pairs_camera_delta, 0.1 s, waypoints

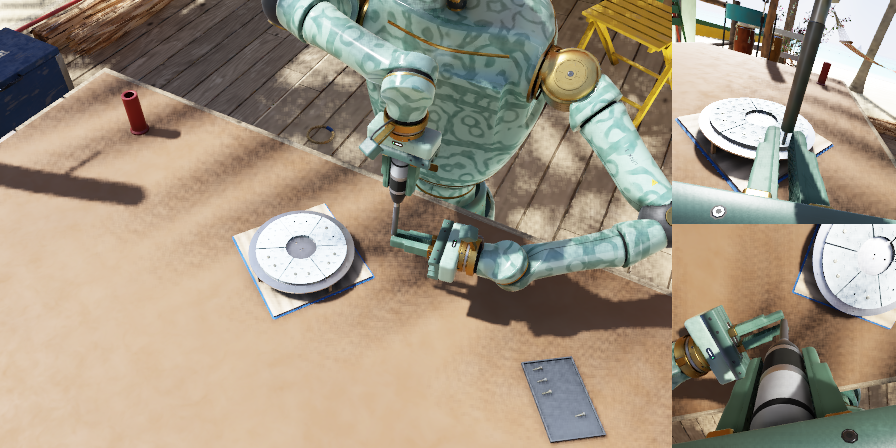R 109 -71 1019, 1 67 74, -87 -37 34, 33. L 119 28 1123, -93 -23 30, 37 -70 61, 9. Base. Camera 976, 0 -66 -75

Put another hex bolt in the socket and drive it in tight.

R: position x=+0 y=+0 z=+0 rotation rx=+0.0 ry=-0.1 rz=+0.1 grip=-10 | L: position x=+0 y=+0 z=+0 rotation rx=+0.0 ry=-0.1 rz=+0.1 grip=+1 | base forward=+0 left=+1 turn_left=+0.0
